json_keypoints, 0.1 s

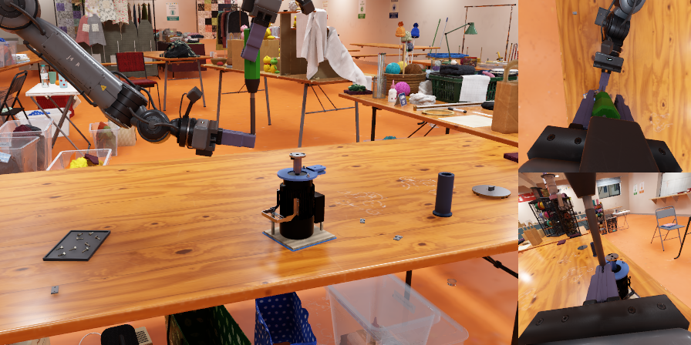R 250 -15 985, 51 84 -16, 86 -52 0, 2. L 251 -13 1172, -16 -30 -94, -88 48 0, 37. Base. Camera 1160 -602 1236, -79 53 -29, 56 83 -1
{"right": {"points": [188.4, -116.0, 1004.5, 240.6, -9.2, 985.0, 259.0, -20.4, 985.1]}, "left": {"points": [270.1, 22.7, 1284.7, 225.9, 0.1, 1171.9, 275.7, -27.1, 1172.0]}, "base": [0.0, 0.0, 0.000]}

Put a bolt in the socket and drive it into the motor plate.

{"right": {"points": [188.6, -116.0, 1005.3, 241.5, -9.4, 987.0, 258.7, -19.8, 987.0]}, "left": {"points": [269.8, 22.7, 1281.4, 230.2, -2.3, 1168.4, 271.3, -24.7, 1168.6]}, "base": [0.1, -0.2, 0.000]}
